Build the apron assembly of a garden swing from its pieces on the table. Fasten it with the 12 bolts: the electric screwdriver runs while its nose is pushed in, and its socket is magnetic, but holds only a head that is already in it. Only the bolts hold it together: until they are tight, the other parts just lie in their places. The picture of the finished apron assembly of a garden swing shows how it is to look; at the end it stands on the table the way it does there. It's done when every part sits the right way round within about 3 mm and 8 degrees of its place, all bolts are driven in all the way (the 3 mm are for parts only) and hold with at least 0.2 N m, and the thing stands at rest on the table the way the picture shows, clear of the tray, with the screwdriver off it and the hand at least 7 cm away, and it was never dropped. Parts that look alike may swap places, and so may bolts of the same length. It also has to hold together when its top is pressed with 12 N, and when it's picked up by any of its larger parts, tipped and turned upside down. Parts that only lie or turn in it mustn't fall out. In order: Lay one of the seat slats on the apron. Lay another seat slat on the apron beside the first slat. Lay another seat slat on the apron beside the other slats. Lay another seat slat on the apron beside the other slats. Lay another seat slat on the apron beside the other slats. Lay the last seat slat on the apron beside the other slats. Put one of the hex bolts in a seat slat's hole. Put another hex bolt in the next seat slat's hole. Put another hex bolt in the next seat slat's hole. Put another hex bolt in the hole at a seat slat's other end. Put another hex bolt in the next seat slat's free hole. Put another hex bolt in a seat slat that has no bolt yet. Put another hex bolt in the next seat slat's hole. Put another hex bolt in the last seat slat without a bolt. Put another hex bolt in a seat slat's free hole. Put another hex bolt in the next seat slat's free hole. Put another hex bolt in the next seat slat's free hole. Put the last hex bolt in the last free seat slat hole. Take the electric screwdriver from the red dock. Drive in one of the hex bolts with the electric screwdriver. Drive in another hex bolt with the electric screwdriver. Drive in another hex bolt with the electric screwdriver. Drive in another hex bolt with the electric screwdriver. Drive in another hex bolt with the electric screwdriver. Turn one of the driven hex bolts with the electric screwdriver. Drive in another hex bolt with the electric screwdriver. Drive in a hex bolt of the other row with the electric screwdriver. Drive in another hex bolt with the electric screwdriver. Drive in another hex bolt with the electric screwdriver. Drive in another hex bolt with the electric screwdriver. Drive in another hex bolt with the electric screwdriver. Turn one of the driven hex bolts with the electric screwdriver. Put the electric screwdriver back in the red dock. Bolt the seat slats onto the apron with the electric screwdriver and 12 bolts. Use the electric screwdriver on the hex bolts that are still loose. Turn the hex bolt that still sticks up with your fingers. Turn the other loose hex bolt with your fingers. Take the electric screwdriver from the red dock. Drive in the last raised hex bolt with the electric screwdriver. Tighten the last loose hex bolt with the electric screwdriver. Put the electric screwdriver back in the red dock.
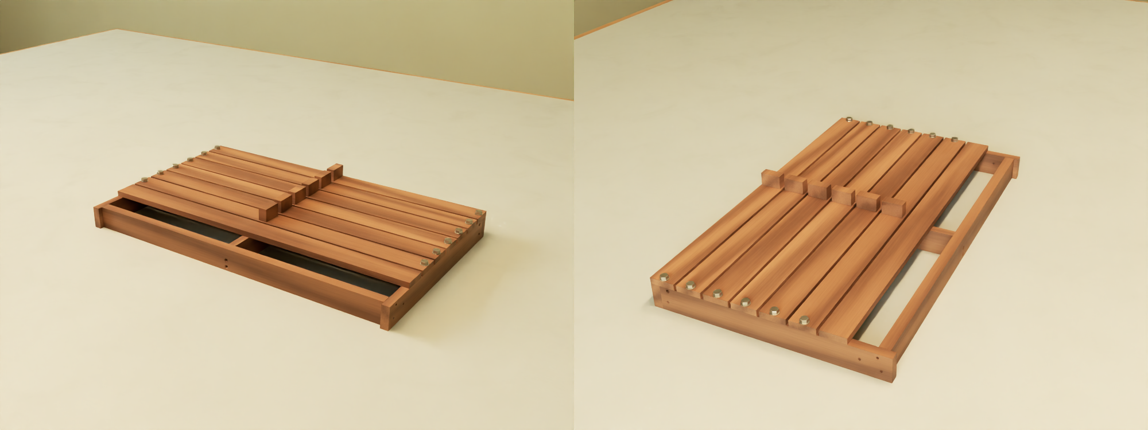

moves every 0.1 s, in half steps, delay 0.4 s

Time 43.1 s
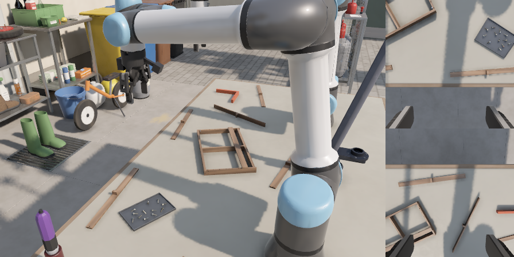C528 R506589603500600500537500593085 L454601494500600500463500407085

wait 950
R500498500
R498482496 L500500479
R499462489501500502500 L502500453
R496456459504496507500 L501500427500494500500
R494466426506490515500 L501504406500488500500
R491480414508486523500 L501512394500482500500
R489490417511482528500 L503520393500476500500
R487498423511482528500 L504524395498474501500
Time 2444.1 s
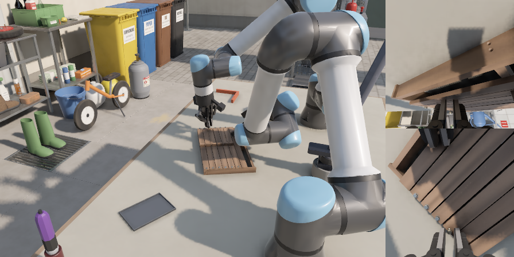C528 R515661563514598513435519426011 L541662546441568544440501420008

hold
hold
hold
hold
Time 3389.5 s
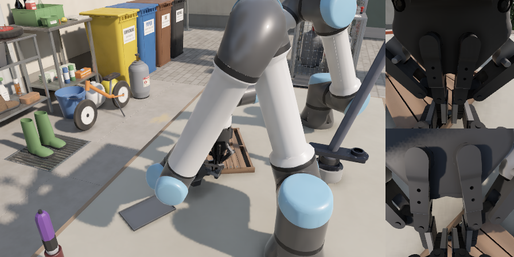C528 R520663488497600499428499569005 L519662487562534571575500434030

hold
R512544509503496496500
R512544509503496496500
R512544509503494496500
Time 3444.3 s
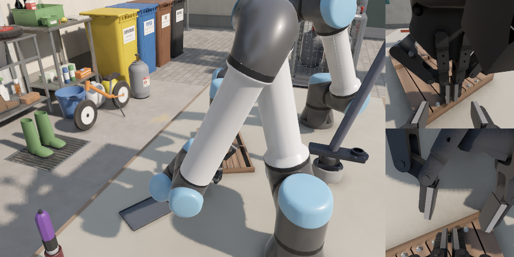C528 R520663488498600499406498534005 L515661481551534579584500446054

R510536506503514496500
R510536506503514496500
R510536506501514497500
R510536506501514497500
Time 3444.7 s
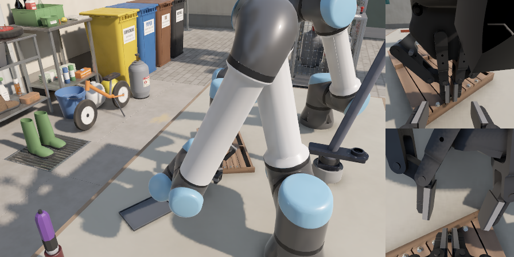C528 R520663488498600499408498540005 L515661481551534579584500446054

R510536506503514496500
R510536506503514496500
R510536506503516496500
R510538506503516496500
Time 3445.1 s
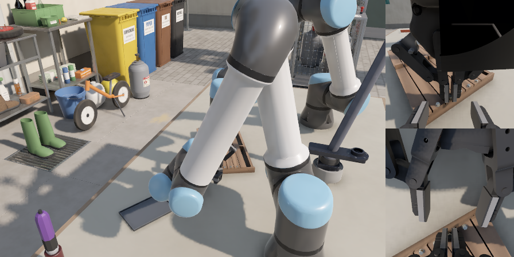C528 R520663489498600499412499548005 L515661481551534579584500446054

R510538506503514496500
R509536504503514496500
R509536504503514496500
R509536504501516497500
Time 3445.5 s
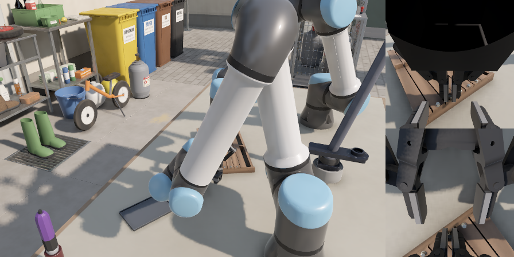C528 R520663489498600499418499557005 L515661481551534579584500446054

R509536504501516497500
R509536504503514496500
R509536504503514496500
R509536504502514495500
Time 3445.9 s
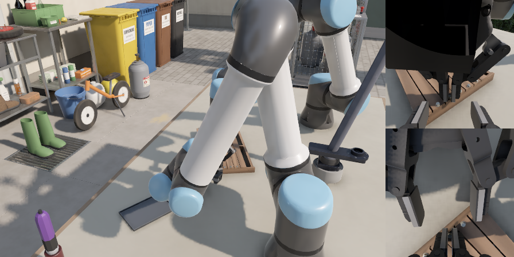C528 R521663489497600499423499564005 L515661481551534579584500446054

R509536504500514496500
R509536504501514497500
R509536504501516497500
R509536504500516496500
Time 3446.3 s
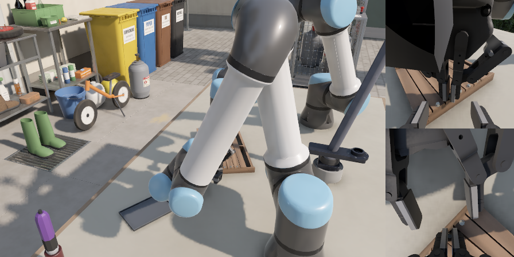C528 R521663489498600499430499571005 L515661481551534579584500446054

R509536504500512496500
hold
hold
hold
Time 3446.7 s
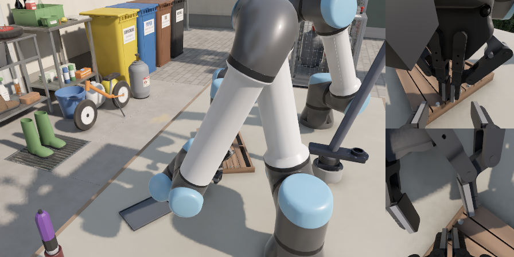C528 R521663489497600500437499578005 L515661481551534579584500446054

hold
hold
hold
hold
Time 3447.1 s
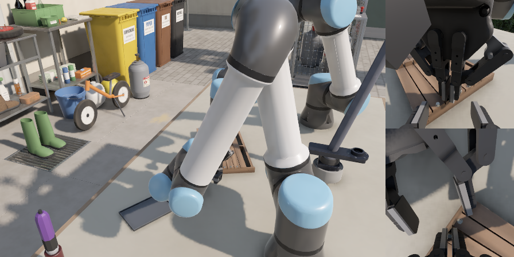C528 R521663489497600500439499579005 L515661481551534579584500446054

hold
L498500501500504500500
L495500503500514500500
L493502504500524500500
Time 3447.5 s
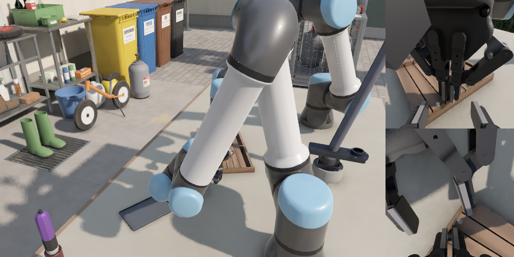C528 R521663489497600500439499579005 L515661481551534579584500446054

L492500507500526500500
L492500507501526497500
L496500505502518499500
L498500501500506500500
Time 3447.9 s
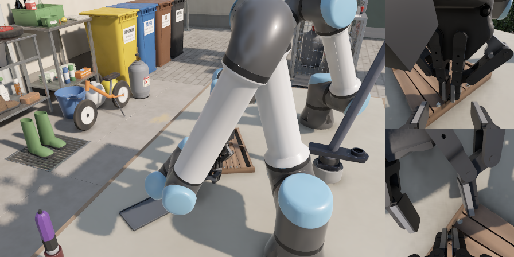C528 R521663489497600500439499579005 L514661481558534574578500438054

R509536504 L500500500
hold
hold
hold
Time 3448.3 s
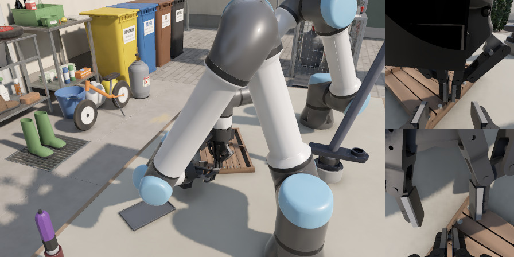C528 R521663489498600500439499579005 L513661482567534566570500429054

hold
hold
hold
hold
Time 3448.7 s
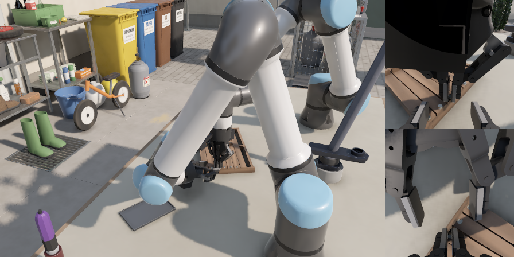C528 R521663489498600500439499579005 L513661482567534566570500429054

hold
R509536504500504496500
R509536504500510496500
R509538504500514496500
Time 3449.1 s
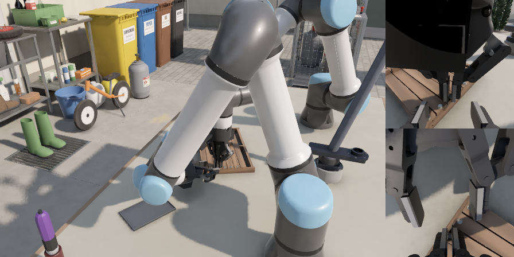C528 R521663489498600500439499579005 L513661482567534566570500429054

R509536504500514496500
R509536504501514497500
R509538504501516497500
R509538504500516496500
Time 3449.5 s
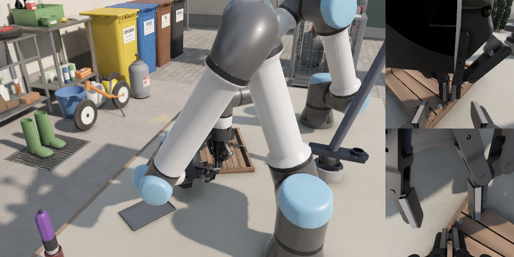C528 R520663489498600500443499582005 L513661482567534566570500429054

R509536504500514496500
R510536506500514496500
R510536506501514497500
R510536506501516497500
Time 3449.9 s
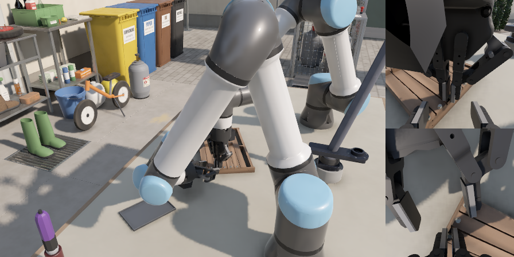C528 R520663489498600500452499587005 L513661482567534566570500429054

R510538506500516496500
R510538506500514496500
R510538506501514497500
R510536506501516497500
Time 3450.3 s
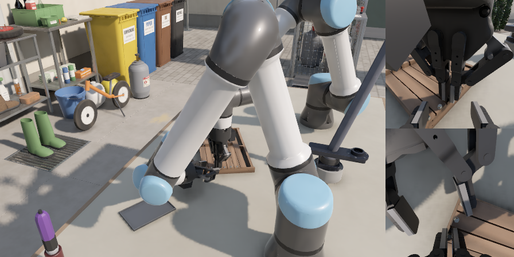C528 R520663489498600500460499592005 L513661482567534566570500429054

R510538506500516496500
R510538506500514496500
R510538506500514496500
R510536506501514497500
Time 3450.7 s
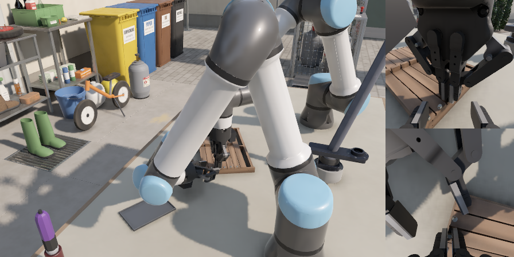C528 R520663489497600500469499595005 L513661482567534566570500429054

R510538506501514497500
R510538506500516496500
R510538506500516496500
R510536506501514497500
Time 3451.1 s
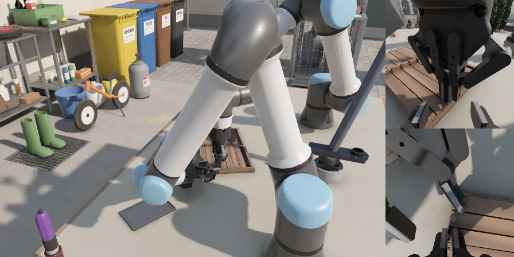C528 R520663489498600500478499598005 L513661482567534566570500429054

R512538505501514497500
R512538505500512496500
hold
hold
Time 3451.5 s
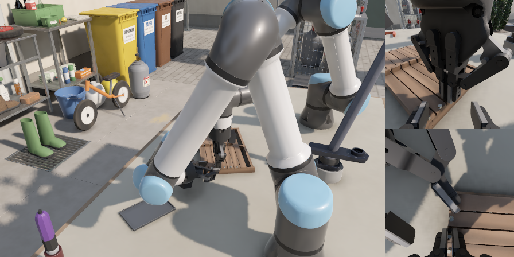C528 R520663489498600500488499599005 L513661482567534566570500429054

hold
hold
hold
hold
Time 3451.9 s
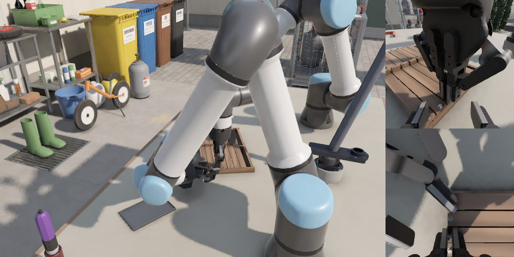C528 R520663489498600500493500600005 L513661482567534566570500429054

hold
L498502501500504500500
L497502504500512500500
L497500506500522500500
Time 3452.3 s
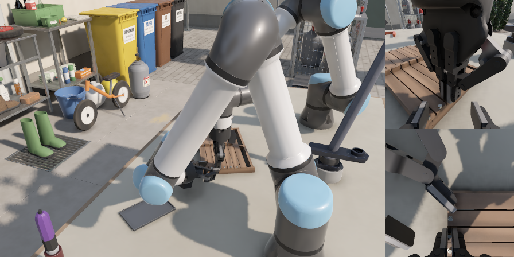C528 R520663489498600500493500600005 L513661482567534566570500429054

L495500507500526500500
L493500508500528500500
L495500507500528500500
L495500507499528498500
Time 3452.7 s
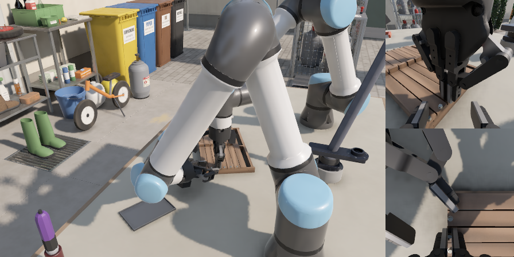C528 R520663489498600500493500600005 L513661483572534560564500423054

L495500507501526497500
L496502509502526499500
L498502508500528500500
L498500508500528500500
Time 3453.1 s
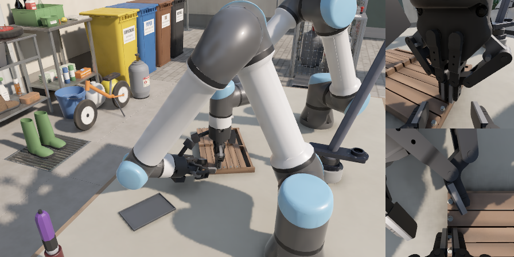C528 R520663489498600500493500600005 L512661484583534544546500411054

L498500508500526500500
L499500507499520498500
hold
L498502501
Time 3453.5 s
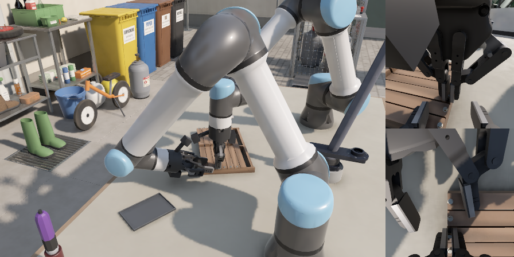C528 R520663489498600500493500600005 L511661486590534526528500404054

hold
hold
hold
hold
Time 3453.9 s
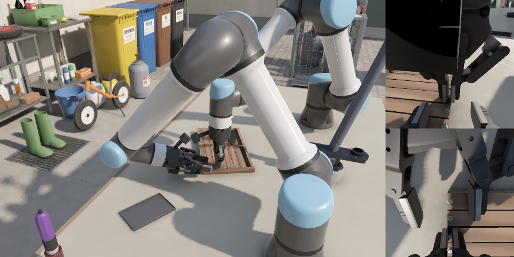C528 R520663489498600500493500600005 L511661487592534518519500402054

hold
hold
hold
hold
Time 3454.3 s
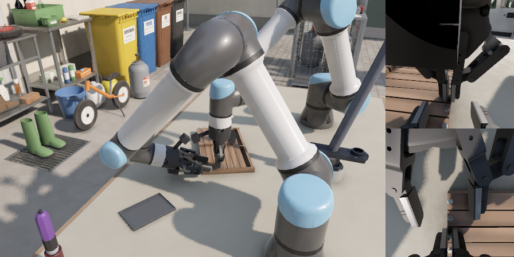C528 R520663489498600500493500600005 L511661487592533518519500402054

hold
hold
hold
hold
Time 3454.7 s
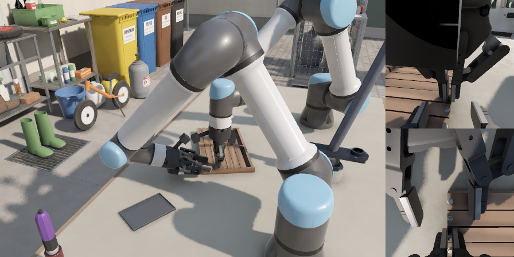C528 R520663489498600500493500600005 L511661487592534518519500402054

hold
L503500501
L507500501
L510502501
L511502503
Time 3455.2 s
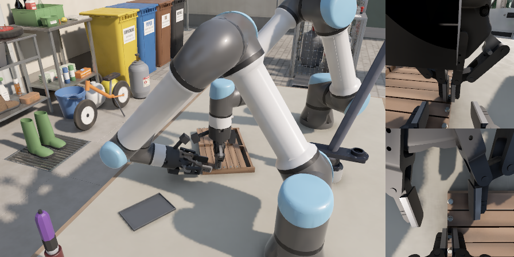C528 R520663489498600500493500600005 L511661487592534518519500402054

L511502503501498502500
L511500503
L513500502
L513502502
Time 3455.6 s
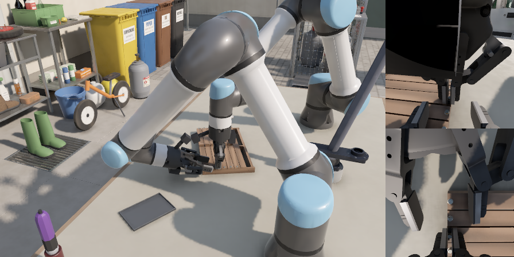C528 R520663489498600500493500600005 L512661487592533518519500402054

L510502501
L510500501
L511500503
L511502503
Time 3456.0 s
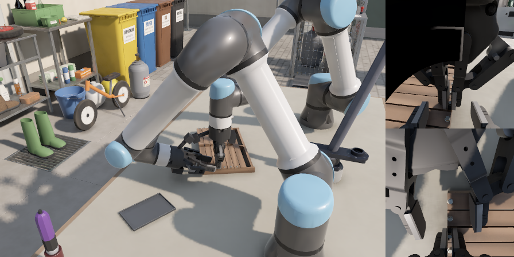C528 R520663489498600500493500600005 L515661488592534519520500402054

L510502501500498500500
L510502501
hold
hold
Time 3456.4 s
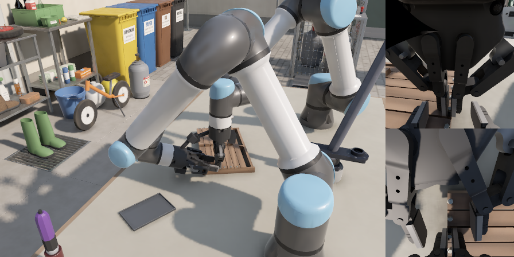C528 R520663489498600500493500600005 L517662488592534519520500402054

hold
hold
hold
hold
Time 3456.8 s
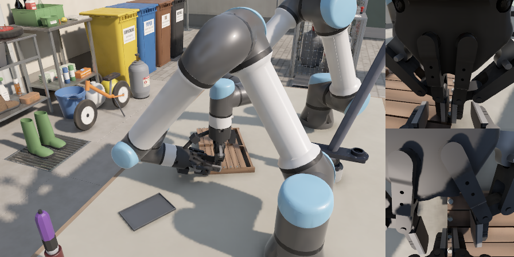C528 R520663489498600500493500600005 L519662489592534520521501402054

hold
hold
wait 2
L500500500500500500460
L500500500500500500460
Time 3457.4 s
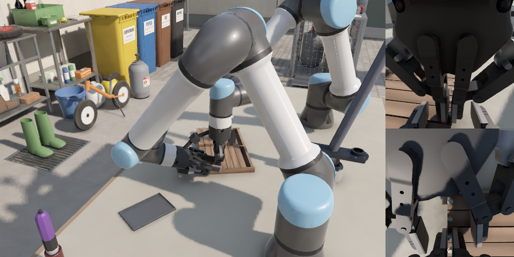C528 R520663489498600500493500600005 L519662489592534520521501402054

L500500500500500500460
L500500500500500500467
hold
hold
